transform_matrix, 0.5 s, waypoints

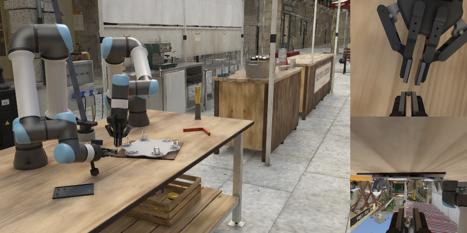R 431 -283 80, 0 97 -26, -100 -1 -3, 12. L 429 -234 114, 5 -22 -97, -97 -23 0, 6. Camera 1423 -1412 576, -49 84 -23, 86 50 -2
right matrix: 0.030 -1.000 -0.004 0.431 -0.259 -0.012 0.966 -0.283 -0.965 -0.028 -0.260 0.080; gripper: 0.012
left matrix: 0.225 -0.973 0.048 0.429 -0.948 -0.230 -0.218 -0.234 0.223 0.003 -0.975 0.114; gripper: 0.006

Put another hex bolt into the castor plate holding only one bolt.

right matrix: 0.549 -0.835 -0.022 0.429 -0.344 -0.250 0.905 -0.330 -0.762 -0.489 -0.425 0.080
left matrix: 0.696 -0.716 0.063 0.454 -0.705 -0.697 -0.127 -0.178 0.135 0.044 -0.990 0.121; gripper: 0.001
